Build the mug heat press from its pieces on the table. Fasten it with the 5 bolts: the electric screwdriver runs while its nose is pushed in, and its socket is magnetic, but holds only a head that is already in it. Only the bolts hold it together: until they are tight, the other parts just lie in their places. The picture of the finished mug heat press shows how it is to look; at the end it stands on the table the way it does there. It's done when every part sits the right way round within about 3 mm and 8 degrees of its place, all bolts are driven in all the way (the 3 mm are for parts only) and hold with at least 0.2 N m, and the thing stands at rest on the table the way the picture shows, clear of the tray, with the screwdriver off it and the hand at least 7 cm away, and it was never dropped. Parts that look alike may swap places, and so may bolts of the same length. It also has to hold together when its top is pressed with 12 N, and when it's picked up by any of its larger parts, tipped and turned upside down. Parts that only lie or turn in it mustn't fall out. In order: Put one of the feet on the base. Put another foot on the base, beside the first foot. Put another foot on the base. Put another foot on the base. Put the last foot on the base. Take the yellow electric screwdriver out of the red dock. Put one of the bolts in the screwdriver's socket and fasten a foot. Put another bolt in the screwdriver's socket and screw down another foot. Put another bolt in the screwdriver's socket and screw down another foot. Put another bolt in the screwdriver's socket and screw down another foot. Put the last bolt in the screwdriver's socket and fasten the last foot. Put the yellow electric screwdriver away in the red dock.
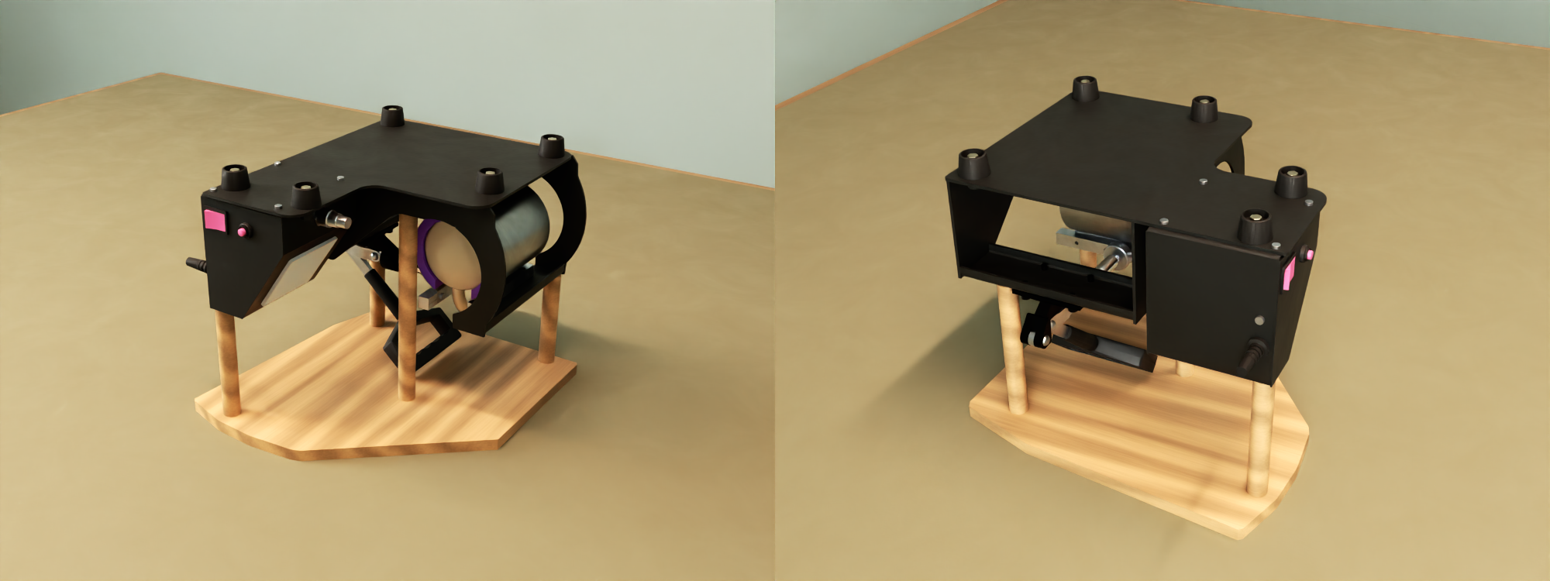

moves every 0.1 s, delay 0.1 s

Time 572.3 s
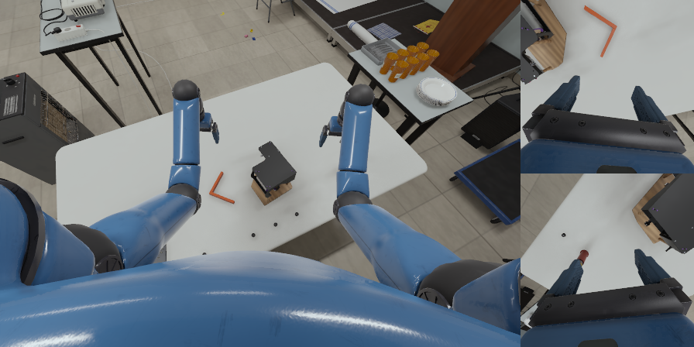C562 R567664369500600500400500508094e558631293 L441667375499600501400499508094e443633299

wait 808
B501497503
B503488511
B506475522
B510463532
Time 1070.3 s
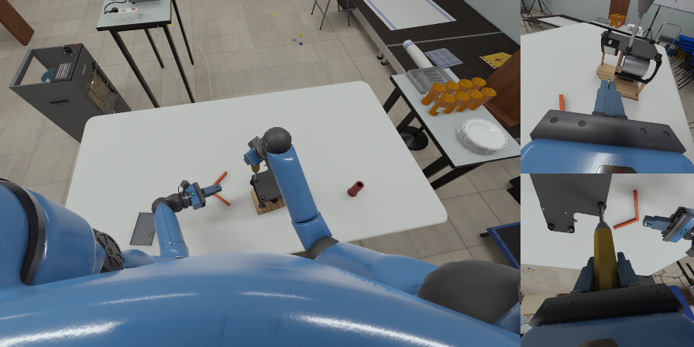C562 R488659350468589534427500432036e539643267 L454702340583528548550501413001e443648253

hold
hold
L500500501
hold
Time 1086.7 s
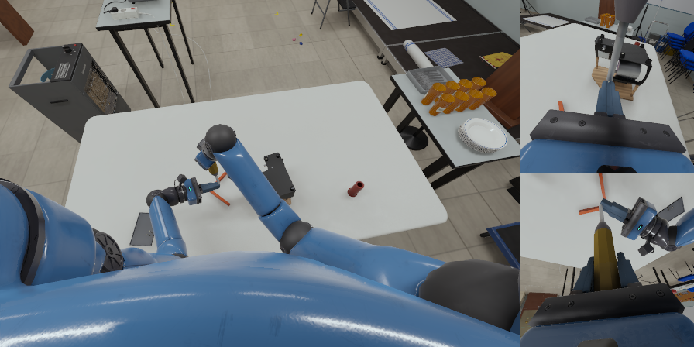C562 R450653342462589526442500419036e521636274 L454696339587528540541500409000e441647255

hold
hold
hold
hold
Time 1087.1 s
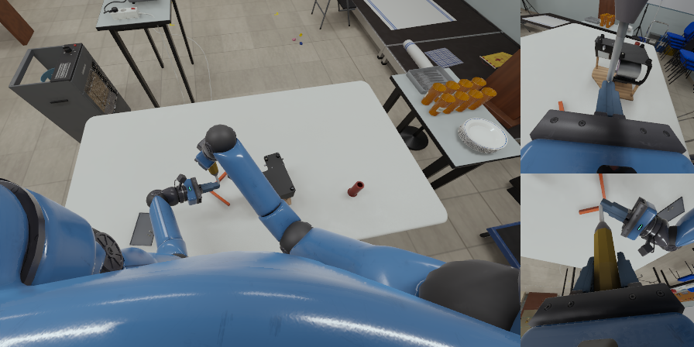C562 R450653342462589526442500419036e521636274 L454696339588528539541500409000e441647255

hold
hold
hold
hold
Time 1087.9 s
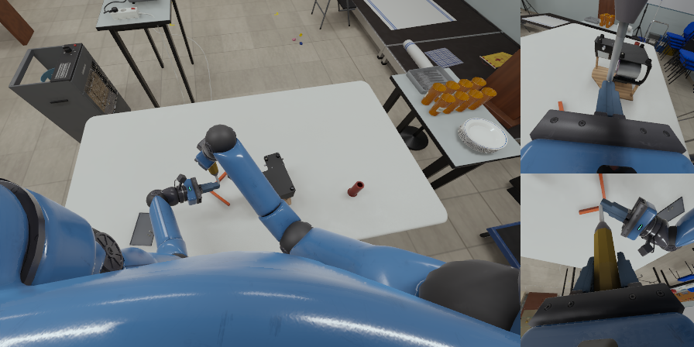C562 R450653342462589527442500419036e522636274 L454696339588528539541500409000e441647255

hold
hold
hold
hold
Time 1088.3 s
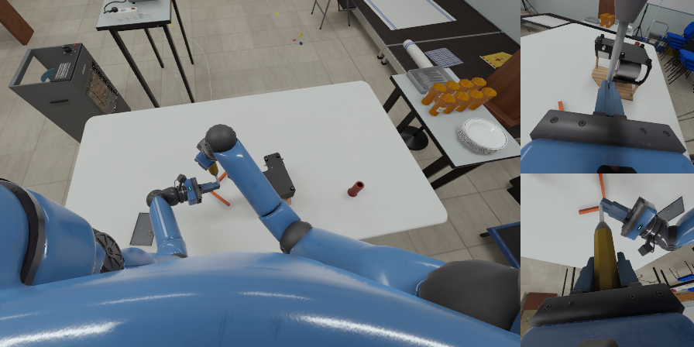C562 R450653342462589526442500419036e522636274 L454696339587528540541500409001e441647255

hold
hold
hold
hold
hold
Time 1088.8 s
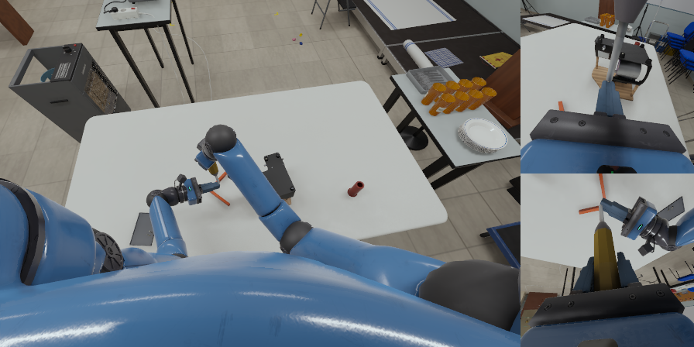C562 R450653342462589527442500419036e522636274 L454696339587528539541500409000e441647255

hold
hold
hold
hold
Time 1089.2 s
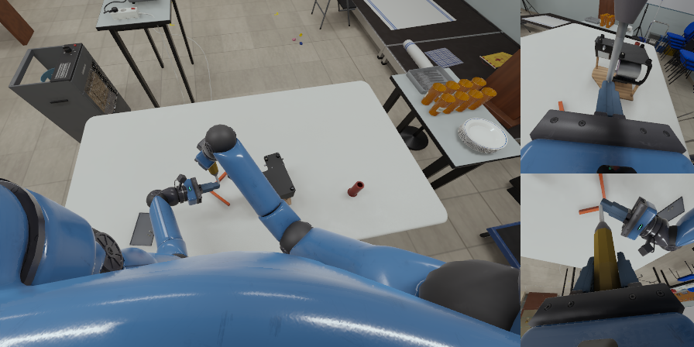C562 R450653342462589527442500419036e522636274 L454696339588528539541500409000e441647255

hold
hold
hold
hold
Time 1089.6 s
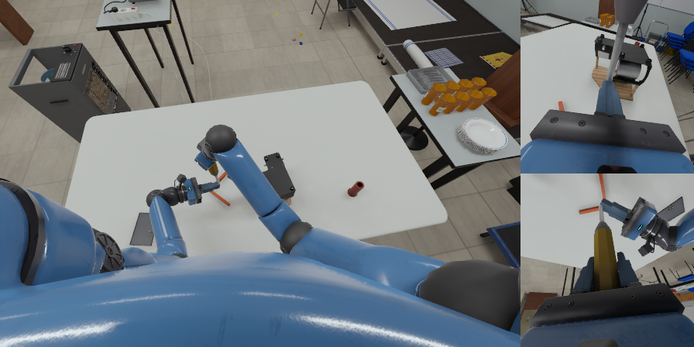C562 R450653342462589527442500419036e522636274 L454696339587528540541500409000e441647255

hold
hold
hold
hold
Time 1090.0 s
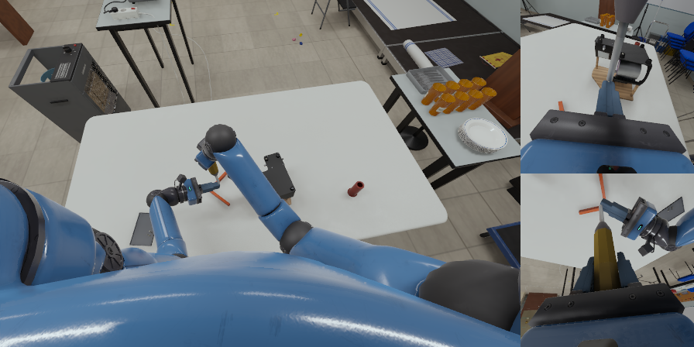C562 R450653342462589526442500419036e521636274 L454696339587528540541500409000e442647255

hold
hold
hold
hold
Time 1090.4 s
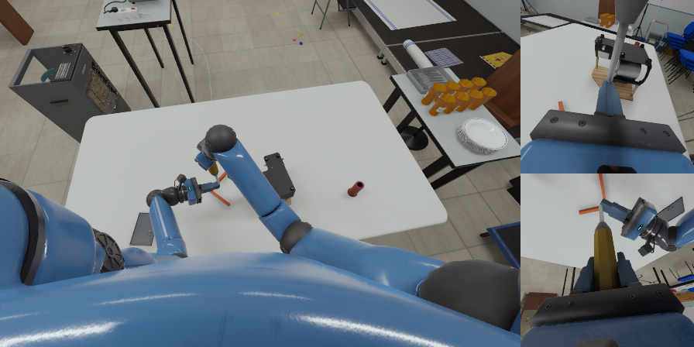C562 R450653342462589527442500419036e522636274 L454696340588528540541500409000e441647255

hold
hold
hold
hold
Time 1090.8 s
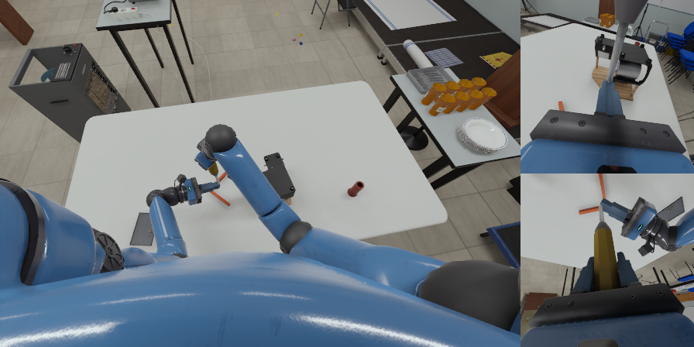C562 R450653342462589527442500419036e522636274 L454696339588528540541500409000e441647255

L501500499500500500514
hold
hold
hold
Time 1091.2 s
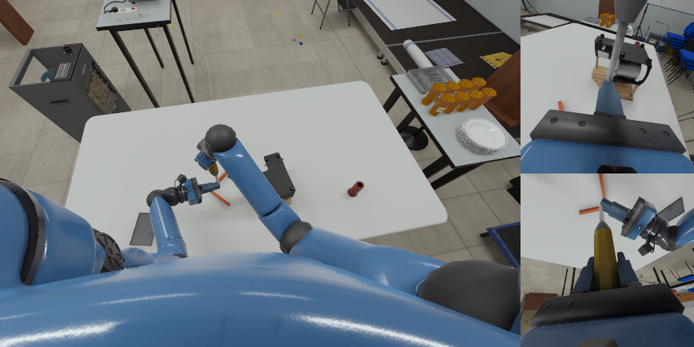C562 R450653343462589527442500419036e522636274 L454696339587528540541500409013e442647254

hold
hold
R501498499 L499500500
R502496499 L497501499
R505494498500501500500 L493502497500500501500
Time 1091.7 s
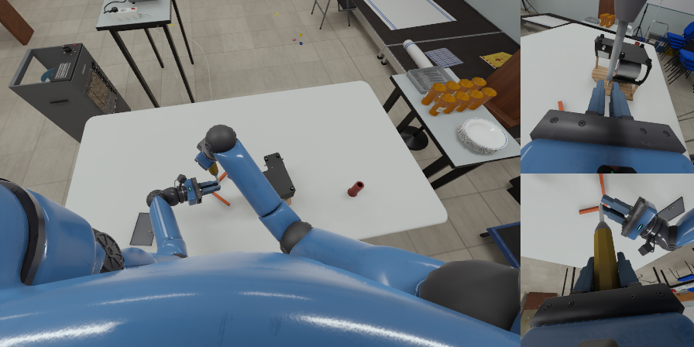C562 R450653342462589527442500419036e522636274 L453696339588528539541500409014e441647255

R511492496500503500500 L486505493500501504500
R519490495500504501500 L478509490501502508500
R527489493500505501500 L471514486501502512500
R534489490500507501500 L465517482500503516500
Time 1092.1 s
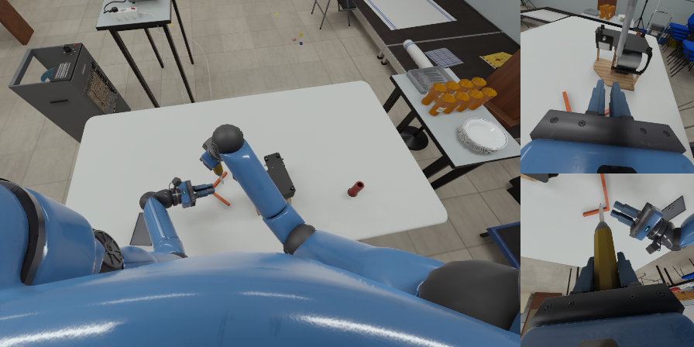C562 R458649341463588529437499422036e526638271 L444700335585537538539505408014e440647255

R540492488500509500500 L461519480499504521500
R543495487500510500500 L458519479499504524500
R545497487500510500500 L458519479499505524500
R545499488500510500500 L458518479498505524503
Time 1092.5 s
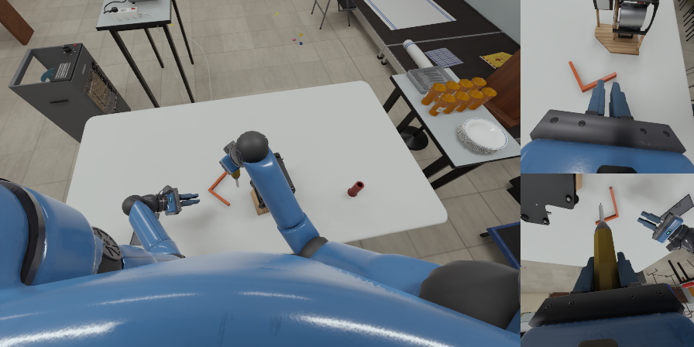C562 R476647336467588534427499432036e535643264 L426709326570563532530515406014e440647254

R543502489500509499500 L457518479497506525500
R538505489500508499500 L455517478496506525500
R529506490500507499500 L454516478496506524500
R521505492499505498500 L454515479496507524497
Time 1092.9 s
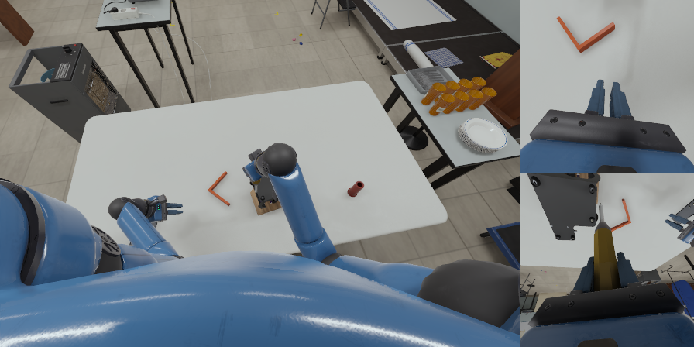C562 R492649331471588538419499441036e543646255 L407716316546586523515518403017e440647253

R512504496 L453515480495507524500
R505503499500501500500 L452514479494508524500
L453513478494508524500
R501499499 L455512478494508523500
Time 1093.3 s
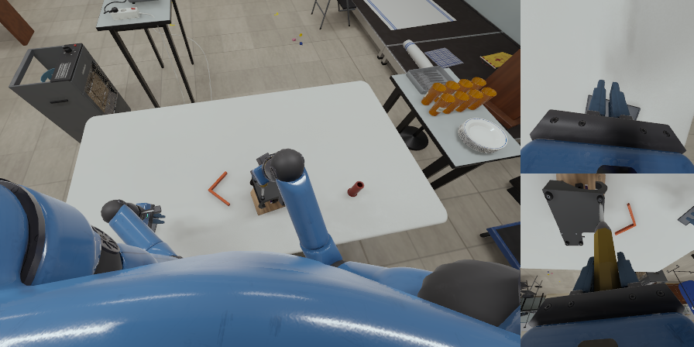C562 R496651330473588538418500443036e545647253 L386722306515598512498512401012e440647253

L459513479494508521500
L465512482495507518500
L473511486496506514500
L481509490497504510500
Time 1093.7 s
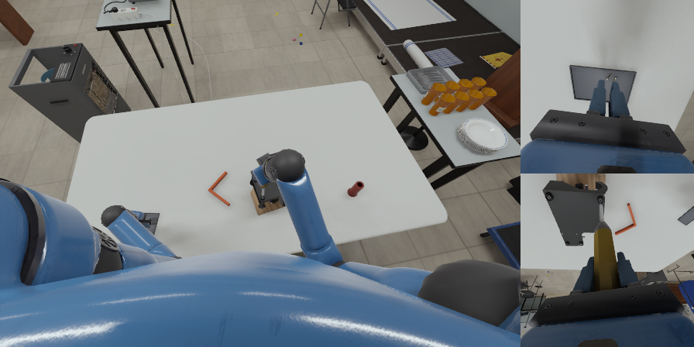C562 R496651330473588538418500443036e545647253 L371727298491599504485502401012e440647253

L489507495498502506500
L495505498
hold
hold
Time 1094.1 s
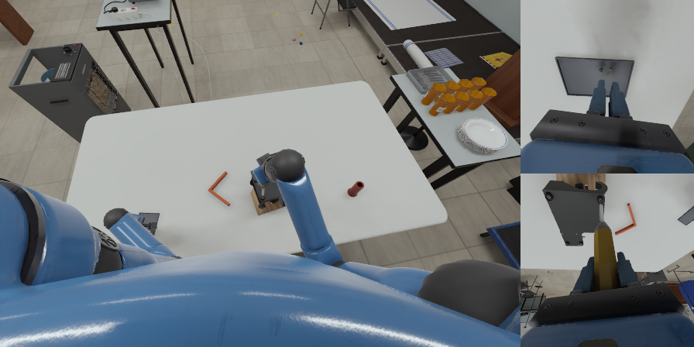C562 R496651330473588538418500443036e545647253 L368729297485599502484500401012e440647253

hold
hold
hold
hold
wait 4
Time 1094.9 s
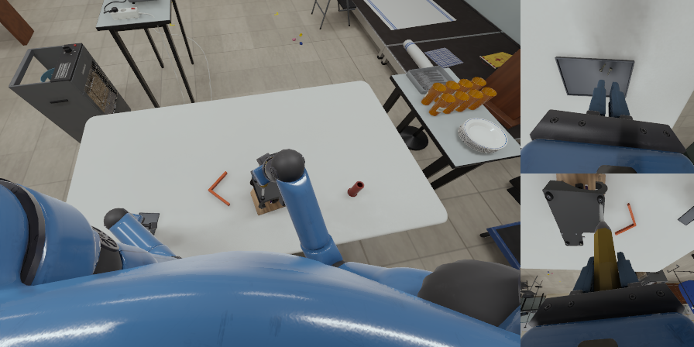C562 R496651330473588538418500443036e545647253 L368729297485599502484500401012e440647253

hold
hold
hold
hold
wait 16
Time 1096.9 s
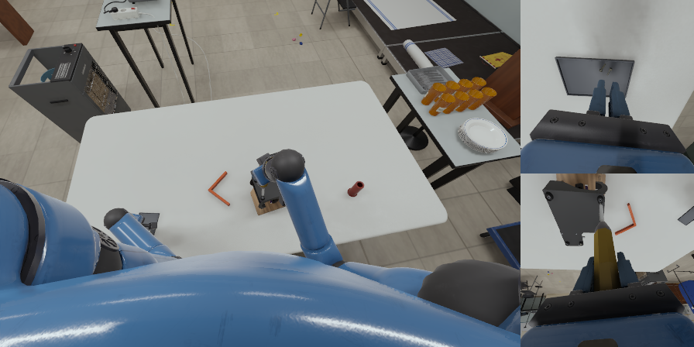C562 R496651330473588538418500443036e545647253 L368729297485599502484500401012e440647253

hold
hold
hold
hold
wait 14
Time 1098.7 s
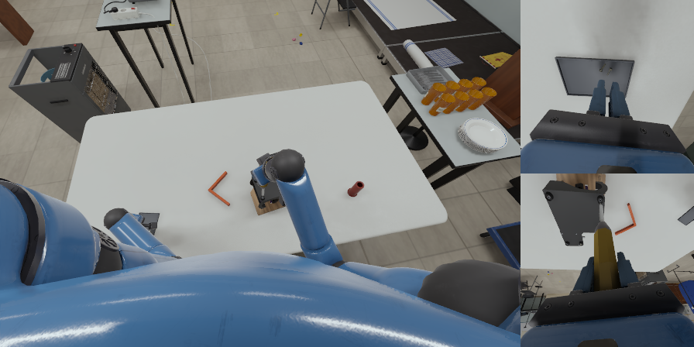C562 R496651330473588538418500443036e545647253 L368729297485599502484500401012e440647253

hold
hold
hold
hold
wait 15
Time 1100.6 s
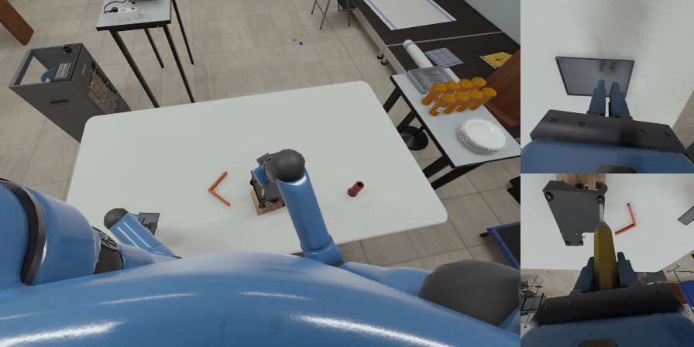C562 R496651330473588538418500443036e545647253 L368729297485599502484500401012e440647253

hold
hold
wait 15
R500500499
hold
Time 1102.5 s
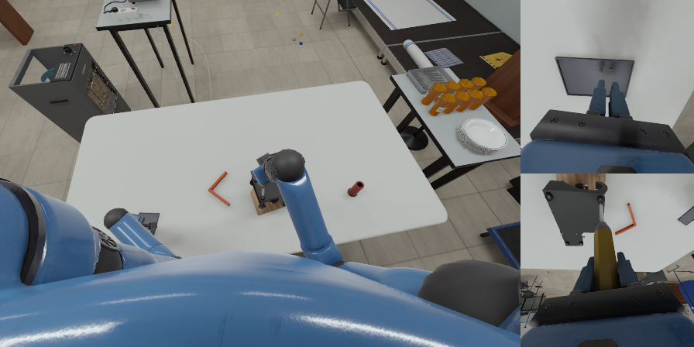C562 R496651330473588538418500443036e545647253 L368729297485599502484500401012e440647253

R500502499
R500504499
R501504499 L500501500500502500500
R501503499 L500503500500504500503
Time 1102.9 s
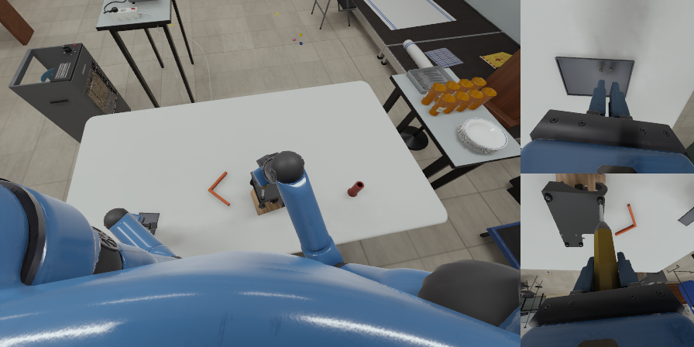C562 R496653330473588538418500443036e546647252 L368730297485599502482500402012e440647253

R500503500 L500506499500507500500
R500503500 L501510499500510500497
R500503499 L501512500500511500500
R500503499 L501512501500511500500
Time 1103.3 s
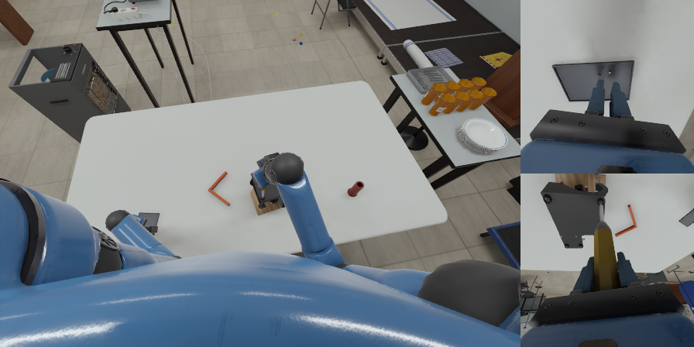C562 R496655330473588538418500443036e546647251 L369734297486599504469499405009e439647253

R500502499 L500510501500508500500
R500502499 L500509500500504500500
R500501499 L500507500500502501500
R500501500 L500504500
